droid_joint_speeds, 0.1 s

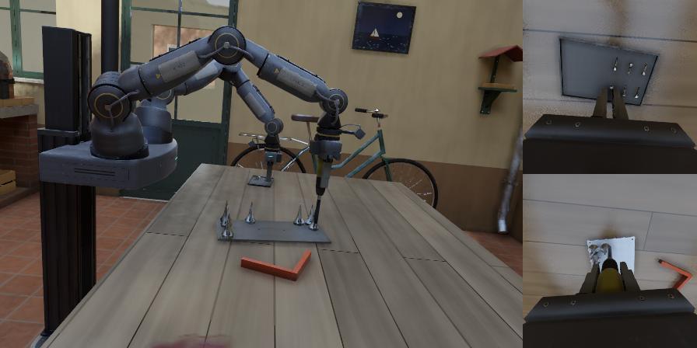R joints -11 64 -19 49 -3 69 -7, 651 -183 158, 0 0 -100, 17 -99 0, 35. L joints 34 56 19 84 -52 45 13, 510 359 17, 0 0 -100, 3 100 0, 8. Torso joints 547. Base. Camera 482 -1251 415, 0 97 -23, 100 2 9

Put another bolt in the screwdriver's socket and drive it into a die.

[0.01, 0.02, 0.00, -0.01, 0.00, -0.01, -0.01, 1.00, -0.01, 0.03, -0.01, -0.03, 0.00, 0.00, -0.01, 0.92, 0.000, 0.000, 0.000, 0.00]
